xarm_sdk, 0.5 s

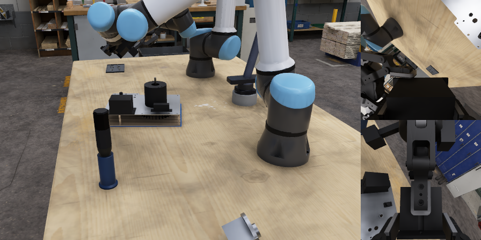R 444 -72 261, 79 33 -52, 61 -50 62, 60. L 475 -36 259, -25 -86 -44, 75 12 -65, 70. Camera 562 1199 510, -22 -88 -41, -97 24 0
right.set_servo_cartesian([443.8, -72.1, 261.0, 130.0, -36.5, 86.4])
right.set_gripper_position(595)
left.set_servo_cartesian([474.5, -36.1, 259.0, -124.2, 37.7, 141.0])
left.set_gripper_position(696)

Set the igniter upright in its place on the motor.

right.set_servo_cartesian([408.5, -117.9, 283.9, 135.3, -31.6, 80.4])
left.set_servo_cartesian([473.5, -21.5, 257.4, -129.4, 36.7, 134.9])
left.set_gripper_position(598)
